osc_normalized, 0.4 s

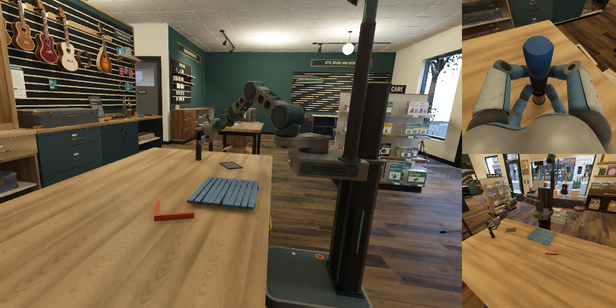R 735 -340 152, 78 -38 -50, -63 -48 -61, 38, tips 0 -28 157, 28 0 157, 0 29 157, -30 0 158. Base. Camera 289 1224 398, 14 -97 -21, -99 -15 4

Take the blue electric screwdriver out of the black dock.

[0.003, -0.003, 0.249, 0.000, 0.000, 0.000, 0.71, 0.000, 0.000, 0.000, 0.002, 0.006, 0.000, -0.006, 0.003, -0.003, 0.002, 0.006, -0.009, 0.000, 0.000, 0.000]
